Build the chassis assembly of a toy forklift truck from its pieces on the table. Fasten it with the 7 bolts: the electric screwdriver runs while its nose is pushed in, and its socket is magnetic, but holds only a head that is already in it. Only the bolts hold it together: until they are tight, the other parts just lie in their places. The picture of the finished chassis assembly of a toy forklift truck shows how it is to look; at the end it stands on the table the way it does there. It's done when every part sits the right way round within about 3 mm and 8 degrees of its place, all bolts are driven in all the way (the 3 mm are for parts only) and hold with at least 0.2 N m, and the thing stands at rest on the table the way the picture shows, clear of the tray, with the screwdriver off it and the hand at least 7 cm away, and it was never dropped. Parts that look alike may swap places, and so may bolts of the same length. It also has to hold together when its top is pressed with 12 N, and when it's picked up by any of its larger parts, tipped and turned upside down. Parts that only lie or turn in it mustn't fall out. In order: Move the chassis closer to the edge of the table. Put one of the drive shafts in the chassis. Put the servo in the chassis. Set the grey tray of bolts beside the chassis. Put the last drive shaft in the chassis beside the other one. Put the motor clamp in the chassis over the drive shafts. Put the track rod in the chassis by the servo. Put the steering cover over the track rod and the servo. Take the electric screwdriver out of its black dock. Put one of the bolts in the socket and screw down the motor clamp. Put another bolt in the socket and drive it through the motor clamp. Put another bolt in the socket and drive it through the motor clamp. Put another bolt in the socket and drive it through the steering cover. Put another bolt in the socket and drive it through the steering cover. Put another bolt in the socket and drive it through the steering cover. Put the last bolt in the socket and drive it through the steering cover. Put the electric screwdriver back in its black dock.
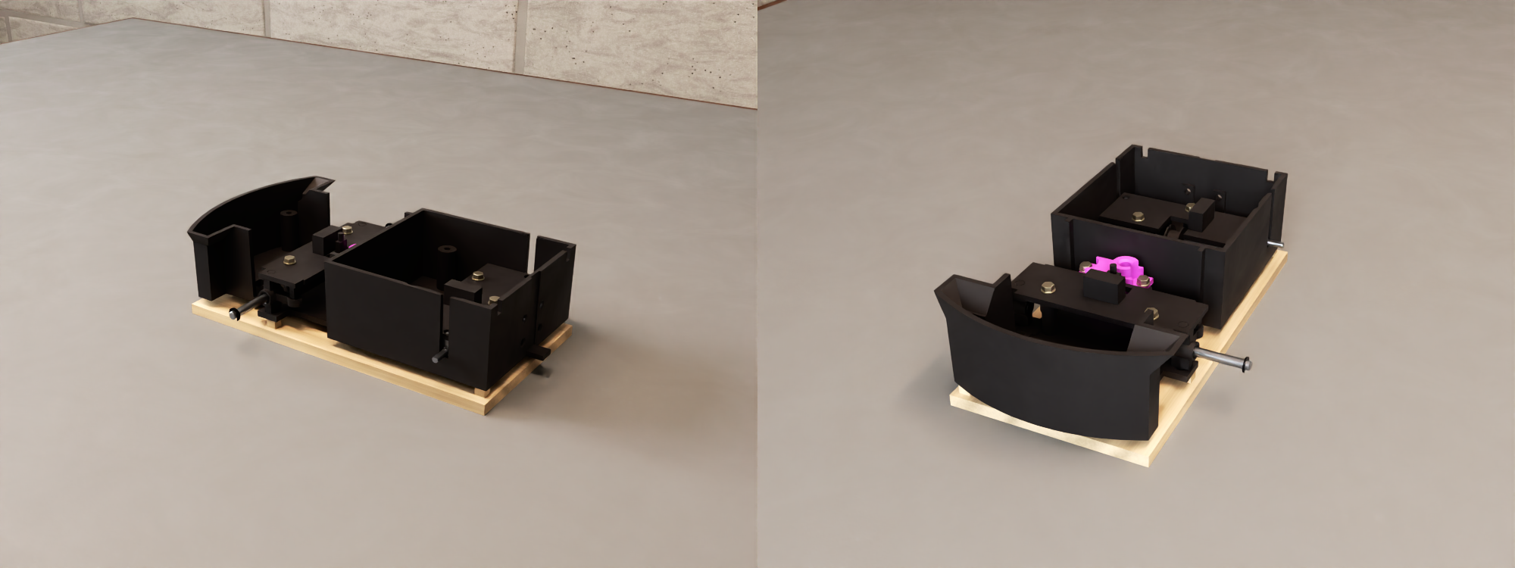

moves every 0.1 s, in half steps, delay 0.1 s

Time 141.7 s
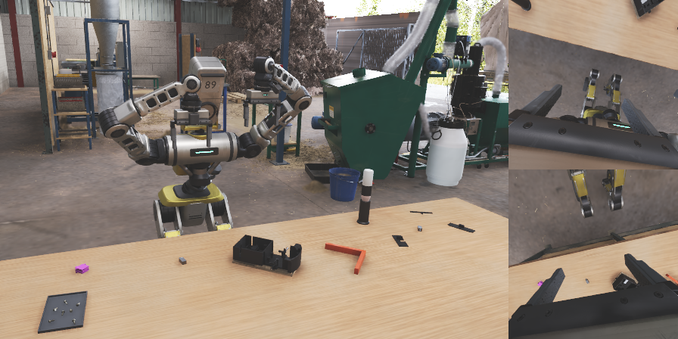C516 R447585612500600500592500539110e384564602 L507570645499600500408500461110e546549695

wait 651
R500492500 L500492500
R500478500e500478500 L500478500e500478500
R500464500e498462498 L500464500e502462502
R500456500e498452498 L500456500e502450502
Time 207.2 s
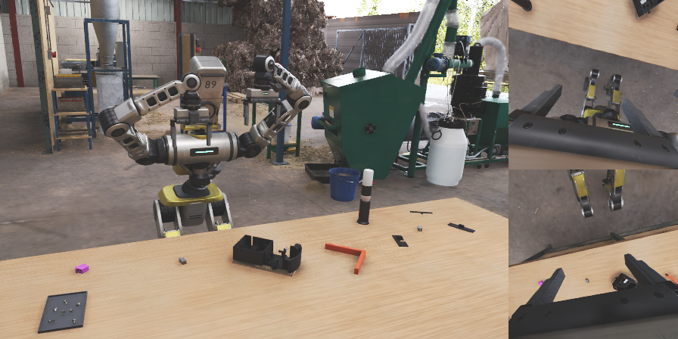C516 R447582612500600500592500539110e384559602 L507567645499600500408500461110e546545695

R500448500e500446498 L500448500e502446500
R500440500e500438498 L500440500e502438500
R500436500e499432496 L500434500e504430499
R500434500e498428492 L500434500e508424498
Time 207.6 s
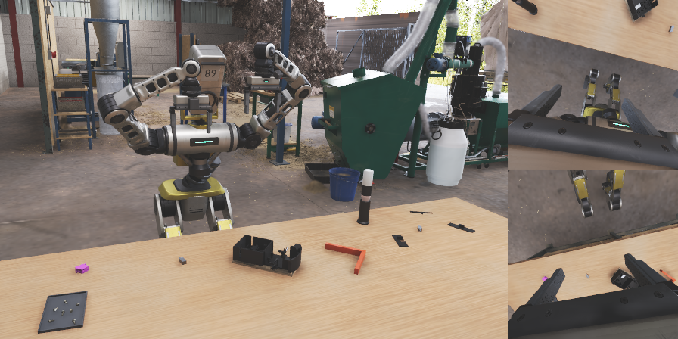C516 R447569612500600500592500539110e384547603 L507554645499600500408499461110e544533696

R500436500e497428488 L500436500e516424497
R500442500e497430484 L500442500e523426491
R500450500e497438478 L500448502e528432488
R500462500e497448476 L500458502e532440485
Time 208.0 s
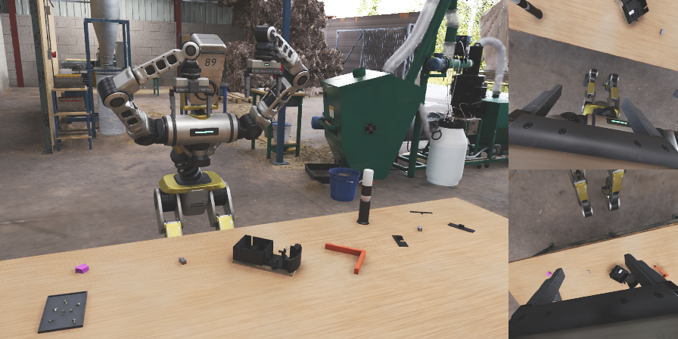C516 R447556612500600500592500539110e384535605 L507541645499600499408499461110e542521697

R500474500e498460474 L500472500e531454483
R500486500e497474478 L500486500e530470485
Le523482491
hold
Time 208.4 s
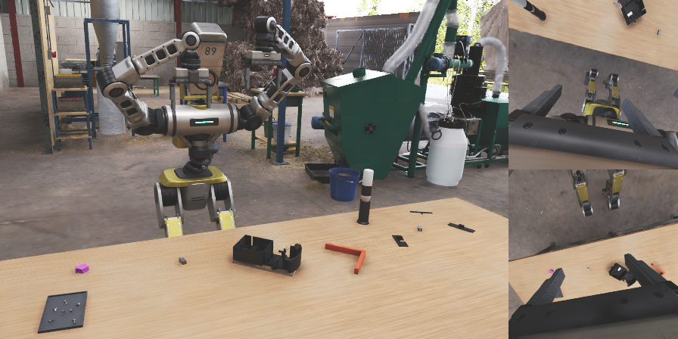C516 R447551612500600500592500539110e384529602 L507536645499600500408500461110e546515695

hold
hold
hold
hold
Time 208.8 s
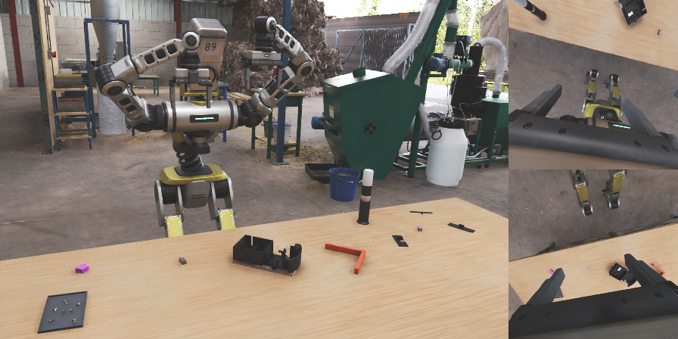C516 R447551612500600500592500539110e384529602 L507536645499600500408500461110e546515695

L501500496498500500500
L501502487494502499500
L502504481489504498500
L504506472485506499500
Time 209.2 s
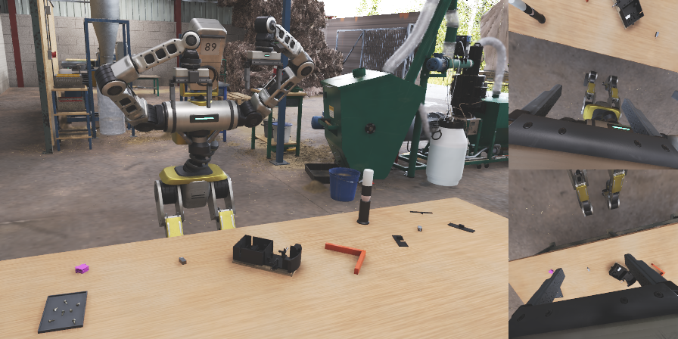C516 R447551612500600500592500539110e384529602 L507537642500600495407498463110e546516695

L507508464481508498500
L507508456479512496500e505506503
L508506449474514495500
R500500500 L510504441468516493500
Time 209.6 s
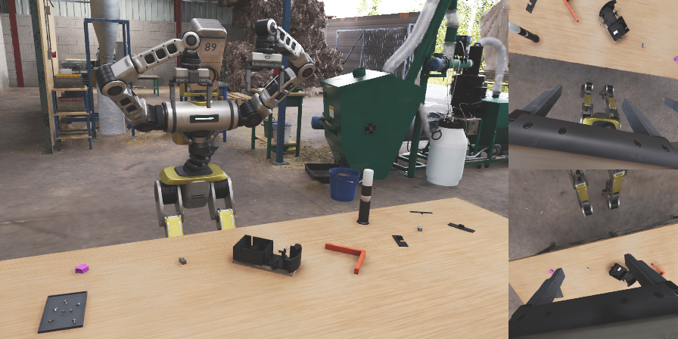C516 R447551612500600500592500539110e384529602 L509538633501598480404495471110e548517695

L512500434463518490500
L514494430458522486500e513510503
L511486426455526483500
L510478424452530477500
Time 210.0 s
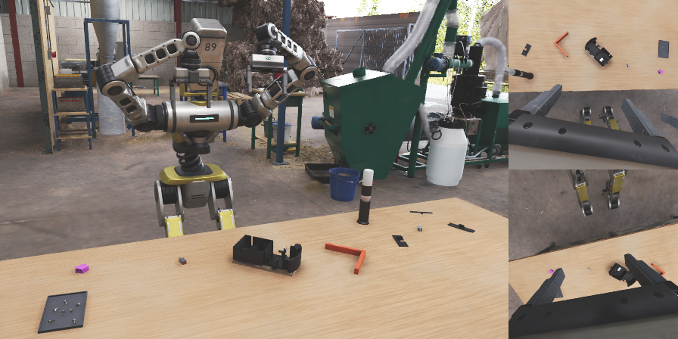C516 R447551612500600500592500539110e384529602 L512537618505587451401499488110e551520695

L508468423449534472500
L505456425446536467500e513516505
L498446431443538461500
L489438439441542453500
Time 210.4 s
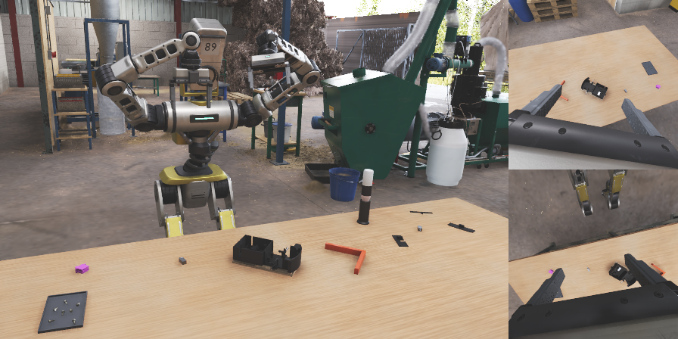C516 R447551612500600500592500539110e384529602 L512527600505554416405529513110e554524695

L479430451440544447500
L466422466436544442500
L453420483434544439500e516522509
L443424502433544435500
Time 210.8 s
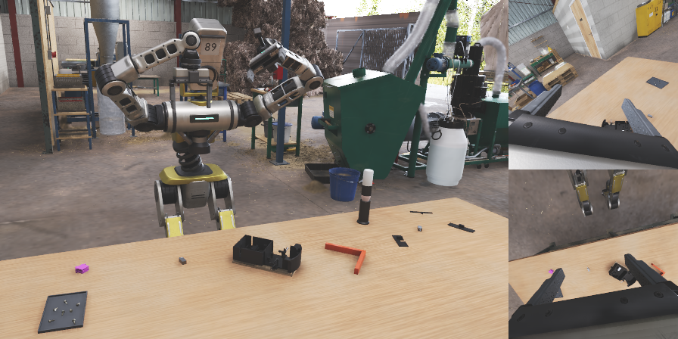C516 R447551612500600500592500539110e384529602 L504510593488510401435574516110e557529696

L435428520430542431500
L426438538430540429500
L423454553430538429500
L426472565430538431500
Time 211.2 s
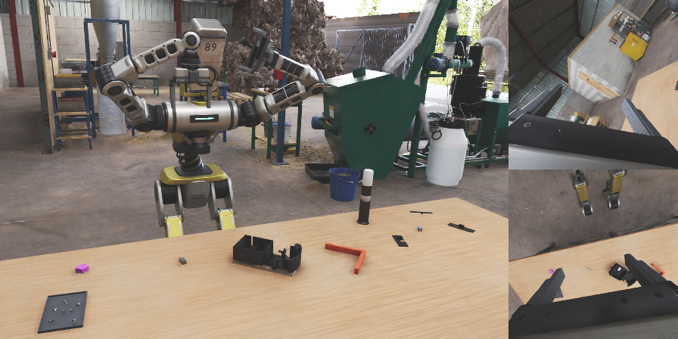C516 R447551612500600500592500539110e384529602 L488498602455475414484597481110e561535697

L432492572434536432500
L438514575437534434500
L446536575441534433500
L460556570445532434500e512528508
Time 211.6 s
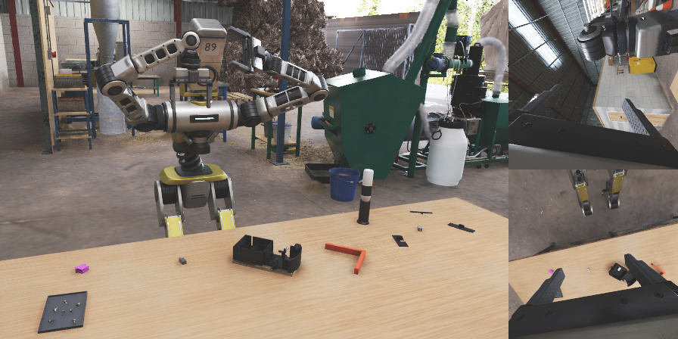C516 R447551612500600500592500539110e384529602 L476501617425472440517580442110e564540699

L473576563449530433500
L487596554455528432500e511532506
L500608547461526431500
L514620538465524430500e510526508
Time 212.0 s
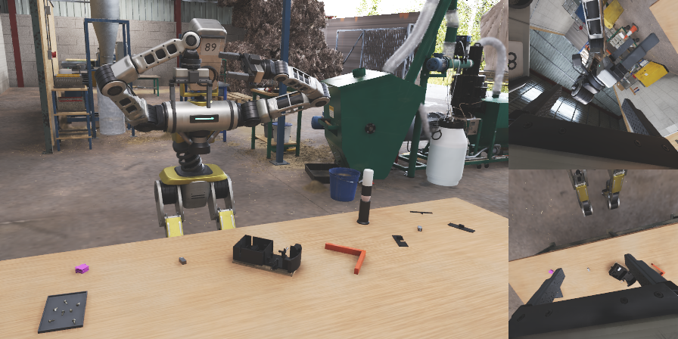C516 R447551612500600500592500539110e384529602 L473521629407499464533540415110e567547701

L529626531469524431500
L546630525477522431500e508524509
L558626520481520430500
L571620516485518432500e504520509
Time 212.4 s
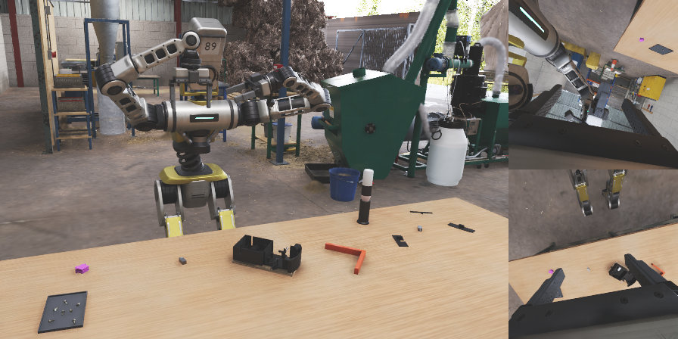C516 R447551612500600500592500539110e384529602 L484552636415547476527501404110e569552704

L581614515490516435500
L589602514495512438500e504518509
L594590517500512441500
L596580516504510444500
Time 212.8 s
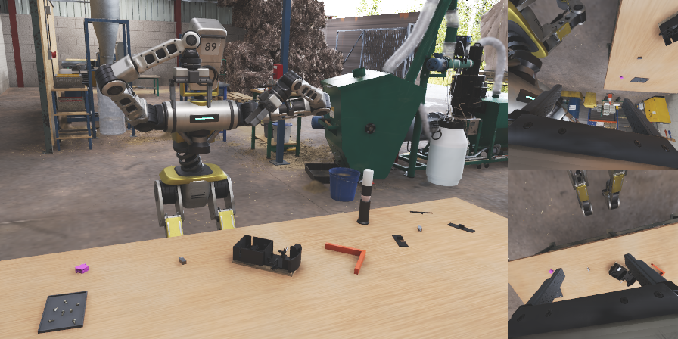C516 R447551612500600500592500539110e384529602 L504574639442579482515488402110e570557707

L596568518507506447500e501514506
L592554521508506451500
L587544522509504457500
L578534522510502461500
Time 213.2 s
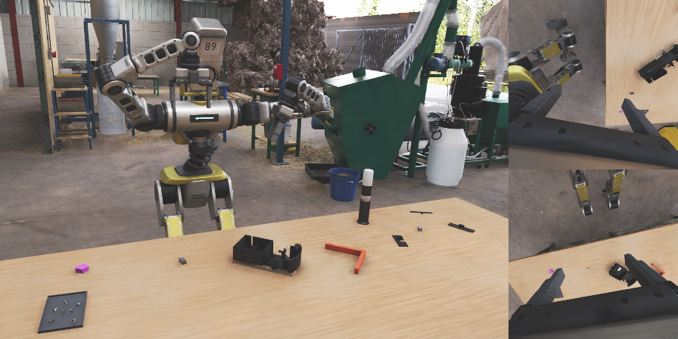C516 R447551612500600500592500539110e384529602 L523586644472595489507491401110e570559709

L570526522511502467500e501510504
L562520522512500471500
L551514520511500475500
L541510518508500480500
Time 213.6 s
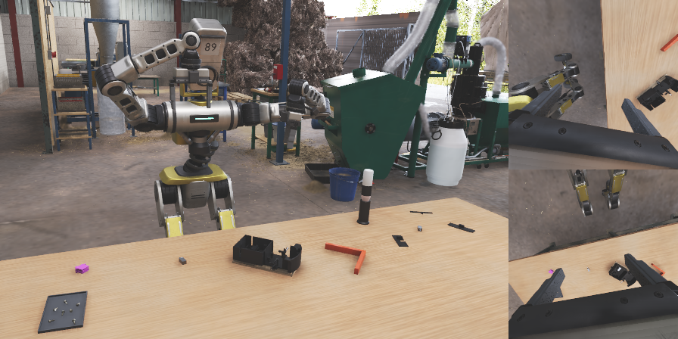C516 R447551612500600500592500539110e384529602 L536590649492600497505498400110e570561710

L532506514507500484500
L524504509506500489500
L515502505503500493500
hold
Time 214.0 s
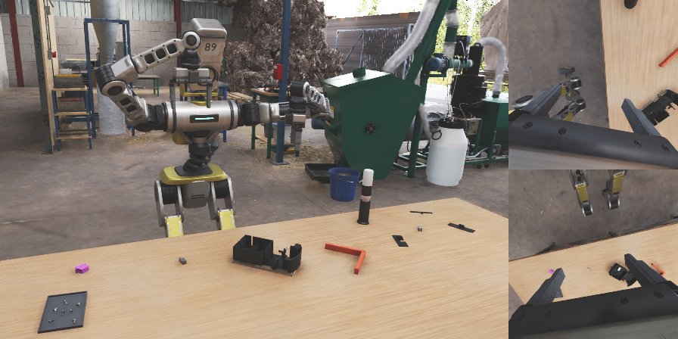C516 R447551612500600500592500539110e384529602 L541591651499600501505501400110e570561711

L500500502
hold
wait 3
L500508490500494500460
L497522474500482500460
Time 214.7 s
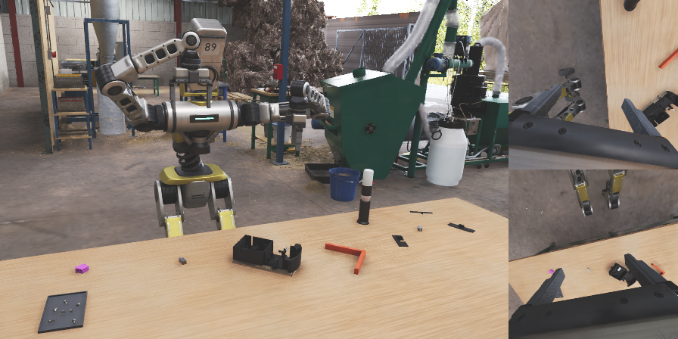C516 R447551612500600500592500539110e384529602 L541591650499600500507500400092e570561711

L494538454500470500460
L492552436500456500460
L492560424500448500460
L491562418500446500487
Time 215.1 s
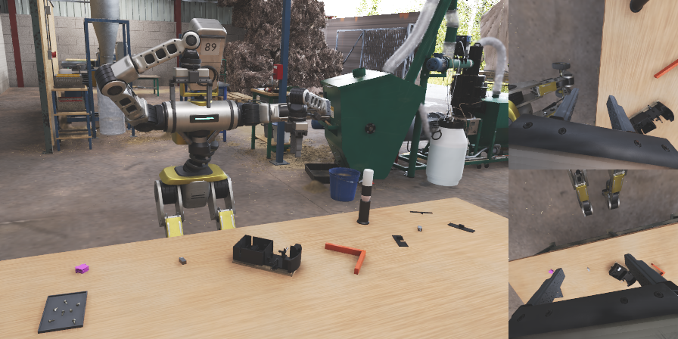C516 R447551612500600500592500539110e384529602 L539602637499600501537501407028e570563700

L488564417500446498500
L489564419498444498500
L489564419498444500500
L491564418498444500500
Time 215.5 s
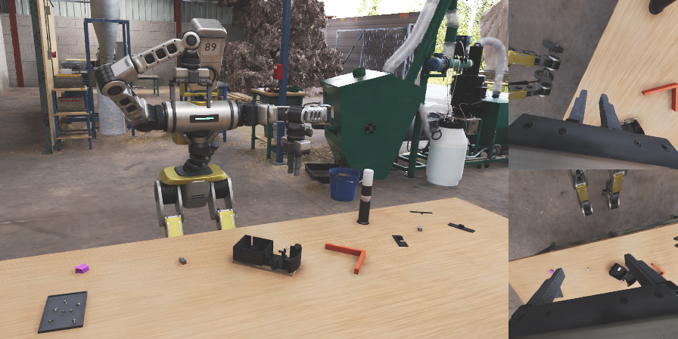C516 R447551612500600500592500539110e384529602 L537614621500600501568501426024e567566684

L493566418498444498500
L490566416498444498500
L491562418500448500500
L493556422500450500500
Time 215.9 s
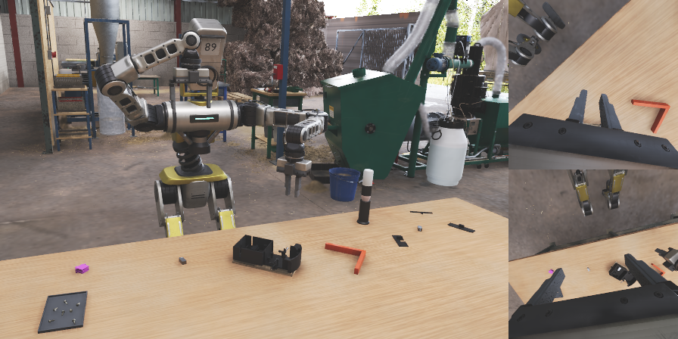C516 R447551612500600500592500539110e384529602 L535628603500600501592501461024e559572668

L496548435498458498500
L499534455498470498500
L498520474498482500500
L499508488
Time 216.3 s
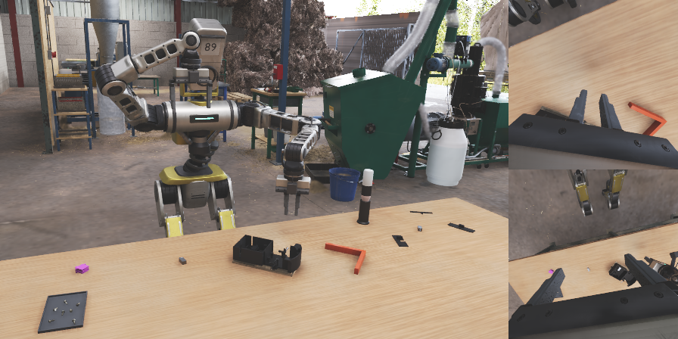C516 R447551612500600500592500539110e384529602 L535638591500600501599500487024e553576660

hold
hold
hold
B503500500
B514500500
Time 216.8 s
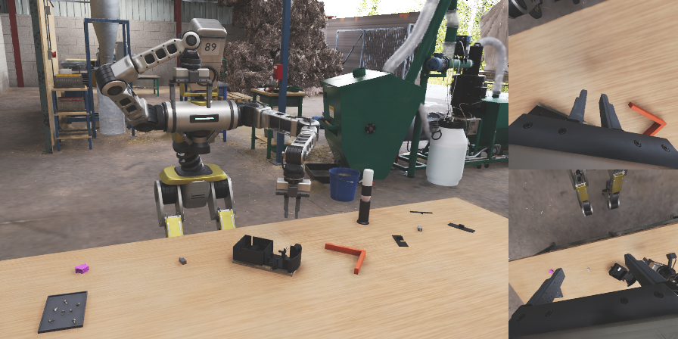C516 R447551612500600500592500539110e384529602 L535638590500600501599500489024e553576659

B529500500
B542500500
B545500501
B538500501
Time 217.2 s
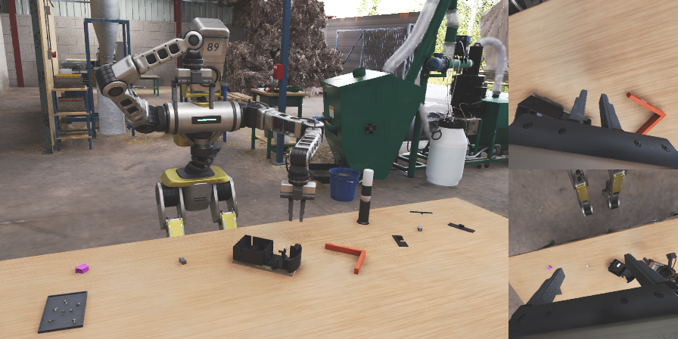C516 R452551599500600500592500539110e390529587 L540638578500600501599500489024e559576645

B523500500
R497498505 L497496503 B507500496
R491498504500502500500 L489496494500502500500 B499500483
R476498503500508500500 L471498478500506500500 B497500466
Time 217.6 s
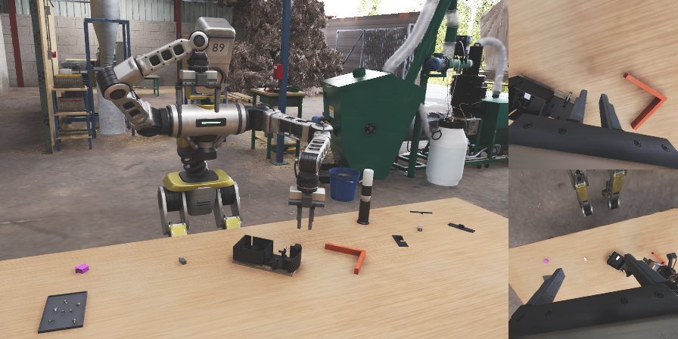C516 R454551592499600500593500537110e390529583 L541638568499600501599501486024e560576636

R462500496500512500500 L453500463500512498500 B499500450
R461500498500512500500e461502510 L447500464500514498500 B500500442
R470500502500510500500 L458498474500510500500 B501500441
B500500449
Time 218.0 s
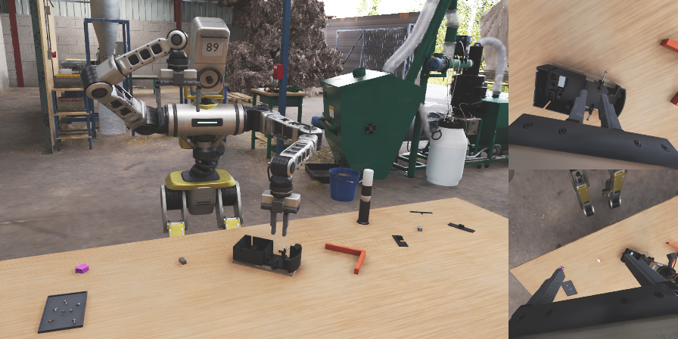C516 R434551593500600500599500515110e369530596 L514638550500600501594500465024e542577612

R508500498500498500500 L509500502498498500500 B500500463
R526500497500492500500 L538502516498492500500 B500500481
R538500494500488500500 L558502524500488500500
R537500492500488500500 L558502524500488500500
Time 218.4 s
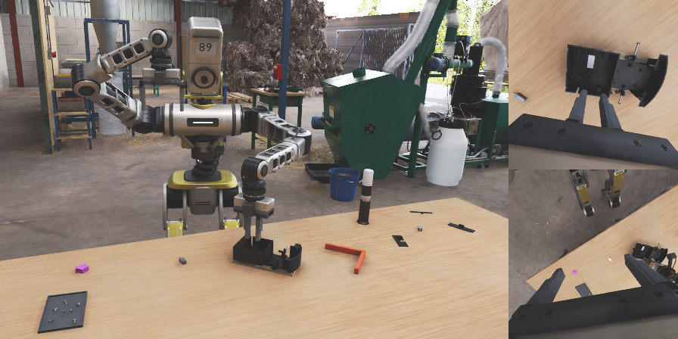C516 R430551594500600500600500510110e367529601 L507638547500600501592500460024e543577609

R525500495500492500500 L539500518500490500500
R512500497500496500500 L519498510
R504500499
hold
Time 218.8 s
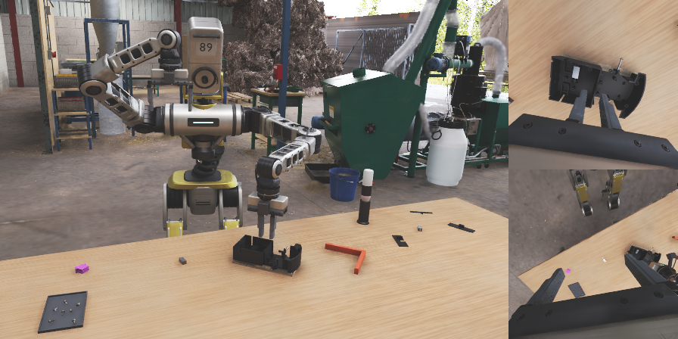C516 R434551593500600501599500514110e370529599 L513638550500600501593500464024e548576612

hold
hold
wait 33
L502510500
L503524497500502500500
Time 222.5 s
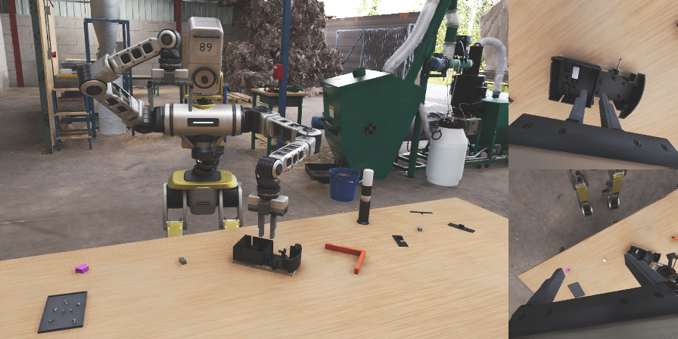C516 R434551593500600500599500514110e370529599 L513639550500600501593500464024e548577612

L505534497
L503536497
L502530498
L502524500
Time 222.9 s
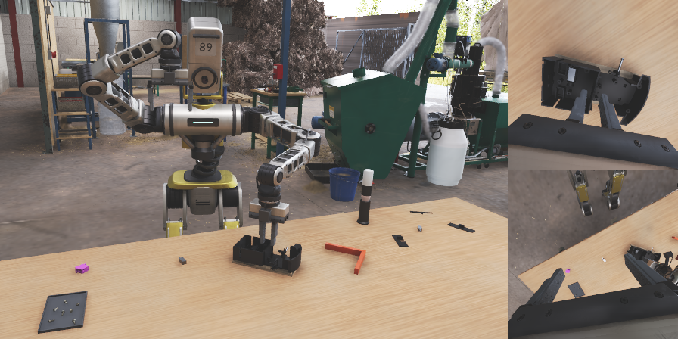C516 R434551593500600500599500514110e370529599 L514645549500600501593500463024e547580612

L500522500
L500522500
L500516500
L500506500500500500476
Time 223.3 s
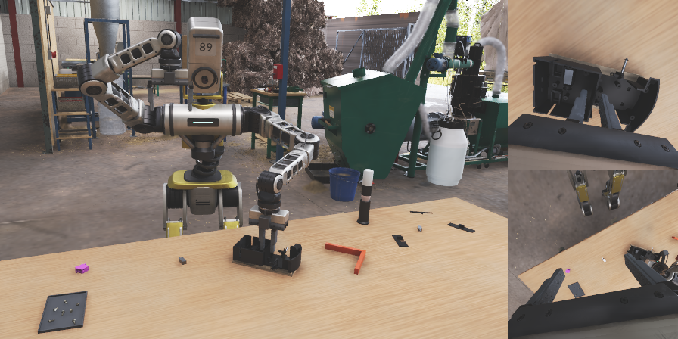C516 R434551593500600501599500514110e370529599 L514650549500600501593500463024e546582612

hold
hold
hold
hold
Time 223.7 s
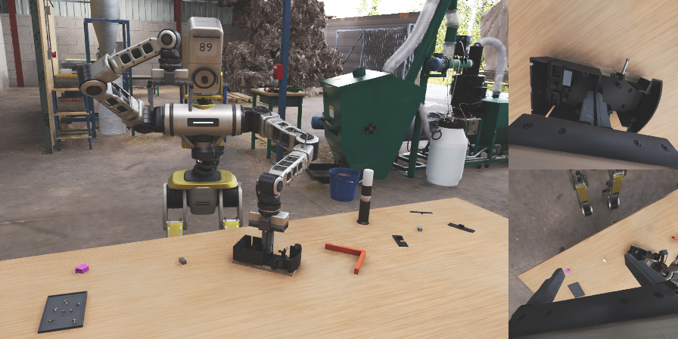C516 R434551593500600501599500514110e370529599 L514650549500600501593500463002e546582612

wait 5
Le501512504
hold
hold
hold
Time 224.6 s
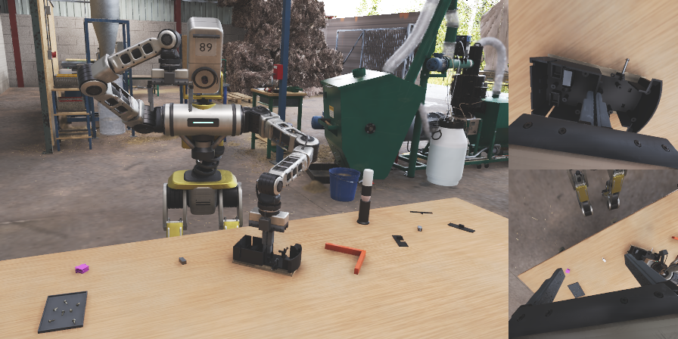C516 R434551593500600501599500514110e370529599 L514650549500600501593500463002e546584612

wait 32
L500492502
L499476504500502500500
L493464514500510500500
L482468541500528500500
L473478563500542500500
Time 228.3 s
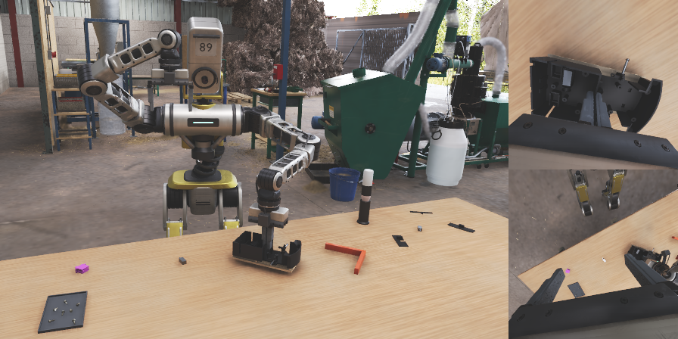C516 R434551593500600501599500514110e370529599 L513645552500600501591500458002e550581614

L467488575500550500500
L465494577502554500500
L464500579502554500500
L465504577502552502500
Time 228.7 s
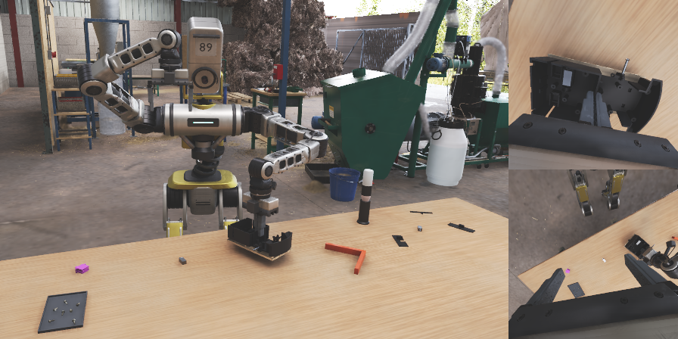C516 R434551593500600501599500514110e370529599 L506643568501600500568500427002e556581619

L468506570502548502500
L475512556502538500500
L487520534500522500500
L495522513500510500500
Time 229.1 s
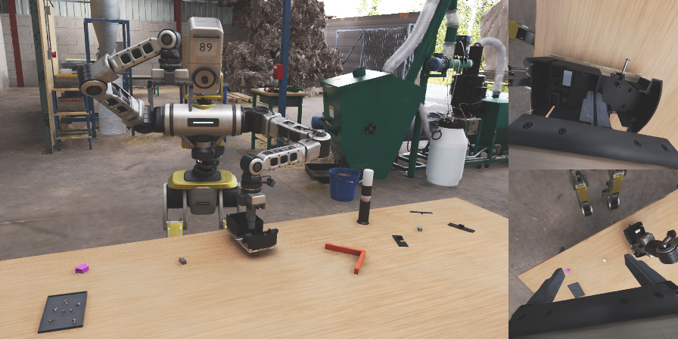C516 R434551593500600501599500514110e370529599 L499645582501600501541500409002e558582622

L499512504
hold
hold
hold
hold
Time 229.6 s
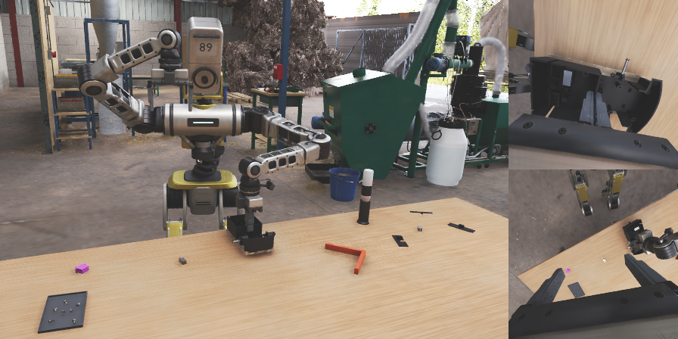C516 R434551593500600501599500514110e370529599 L499648582501600501539500408002e558583622

L498504500
L498512498
L498514498
L500508500
hold
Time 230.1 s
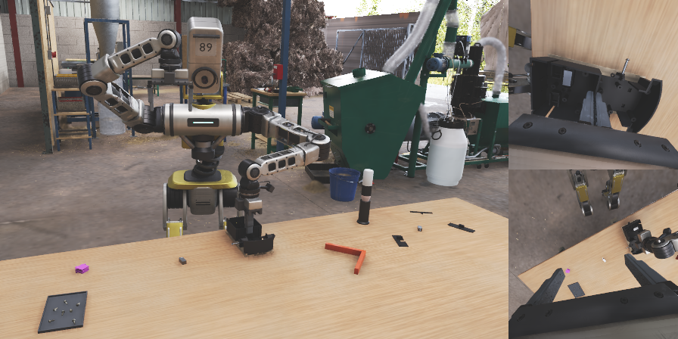C516 R434551593500600501599500514110e370529599 L499650582501600500539500408002e558584622

L500502502500500500522
hold
hold
hold
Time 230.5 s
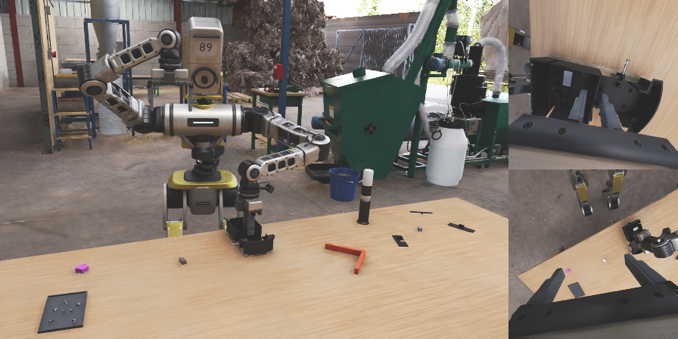C516 R434551593500600501599500514110e370529599 L499651582501600500539500408024e558584622

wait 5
Le499518504
hold
hold
hold
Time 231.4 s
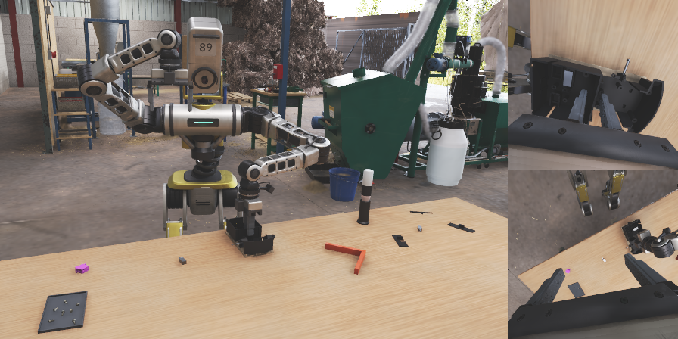C516 R434551593500600501599500514110e370529599 L499651582501600501539500408024e558586622

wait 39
R502504498500504500460 L500494500
R502520491500516500460e493496504 L500478498
R505538485500530500460 L504460499
R505558476500546500460 L512446508500506500500
